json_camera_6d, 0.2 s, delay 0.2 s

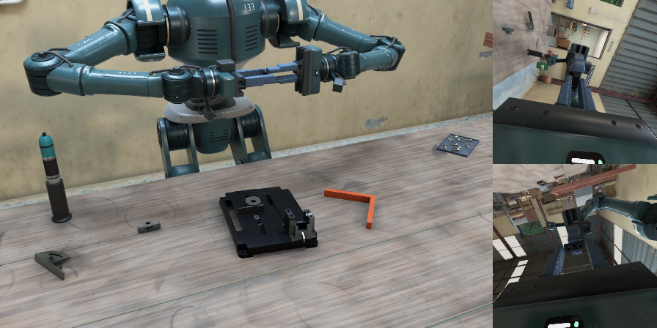R 42 -206 1105, 92 -17 34, -38 -42 82, 42. L 60 -209 1113, -92 19 -34, -1 -89 -46, 13. Base. Camera 655, 0 -89 -45
{"right": {"position": [0.042, -0.206, 1.105], "rotation": [-0.002, 0.891, 0.454, -0.381, -0.421, 0.824], "gripper": 0.042}, "left": {"position": [0.060, -0.209, 1.113], "rotation": [0.385, 0.423, -0.820, -0.011, -0.887, -0.462], "gripper": 0.013}, "base": [0.000, 0.000, 0.000]}

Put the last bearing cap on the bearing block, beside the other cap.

{"right": {"position": [0.037, -0.205, 1.103], "rotation": [-0.002, 0.891, 0.453, -0.381, -0.420, 0.824], "gripper": 0.051}, "left": {"position": [0.064, -0.209, 1.113], "rotation": [0.385, 0.423, -0.820, -0.011, -0.887, -0.462], "gripper": 0.000}, "base": [0.000, 0.000, 0.000]}
